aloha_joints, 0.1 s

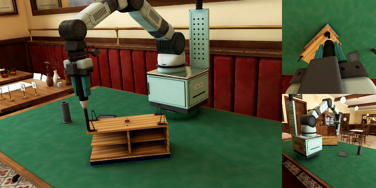R joints -2 47 3 66 -1 67 -9, 604 10 289, 0 2 -100, 24 -97 -2, 33. Camera 1178 846 573, -69 -66 -30, -67 74 -8
[-0.028, 0.817, 0.059, 1.152, -0.023, 1.173, -0.164, 0.35]

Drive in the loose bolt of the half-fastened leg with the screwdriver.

[-0.030, 0.824, 0.057, 1.154, -0.025, 1.167, -0.162, 0.00]
